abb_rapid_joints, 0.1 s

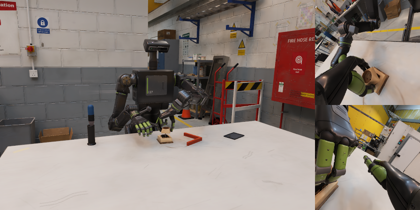R joints 6 16 -4 121 13 -60 18, 522 -201 55, 46 19 -86, 88 -4 46, 0, tips 65 96 80, 23 81 105, 5 84 111, -14 79 106, -31 68 91. L joints 72 3 -66 60 97 -87 -70, 474 -77 73, 1 2 -100, 55 84 2, 46, tips 15 -16 124, 24 -78 125, 7 -77 125, -10 -42 58, -21 -41 53. Torso joints 323. Base. Camera 1666 -576 468, -92 34 -19, 35 94 1
T_ROB_R: MoveAbsJ [6.4,15.5,-4.1,121.4,12.9,-59.7,17.9], vmax, fine, tool0;
T_ROB_R: g_MoveTo 0.0;
T_ROB_R: Set_thumb [64.7,95.6,79.6];
T_ROB_R: Set_index [23.3,80.7,105.1];
T_ROB_R: Set_middle [5.3,84.3,110.7];
T_ROB_R: Set_ring [-13.5,78.8,106.0];
T_ROB_R: Set_little [-31.5,68.4,91.2];
T_ROB_L: MoveAbsJ [72.2,2.7,-66.1,59.9,97.1,-87.4,-69.7], vmax, fine, tool0;
T_ROB_L: g_MoveTo 46.3;
T_ROB_L: Set_thumb [15.2,-16.1,124.2];
T_ROB_L: Set_index [23.7,-78.0,125.2];
T_ROB_L: Set_middle [6.7,-76.9,125.4];
T_ROB_L: Set_ring [-9.8,-42.3,58.0];
T_ROB_L: Set_little [-21.2,-40.6,52.9];
Set_torso [322.6];
Set_base [0.0,0.0,0.0];

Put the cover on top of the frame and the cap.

T_ROB_R: Set_thumb [64.7,95.6,79.5];
T_ROB_R: Set_index [23.6,81.1,105.1];
T_ROB_R: Set_middle [5.3,84.4,110.8];
T_ROB_R: Set_ring [-13.5,78.6,105.9];
T_ROB_R: Set_little [-31.5,68.4,91.3];
T_ROB_L: MoveAbsJ [71.4,5.9,-65.2,66.6,95.2,-83.2,-58.6], vmax, fine, tool0;
T_ROB_L: g_MoveTo 31.4;
T_ROB_L: Set_thumb [15.4,-21.7,123.8];
T_ROB_L: Set_index [23.5,-75.1,124.5];
T_ROB_L: Set_middle [6.5,-73.7,124.9];
T_ROB_L: Set_ring [-10.0,-41.7,58.4];
T_ROB_L: Set_little [-20.9,-40.6,53.0];
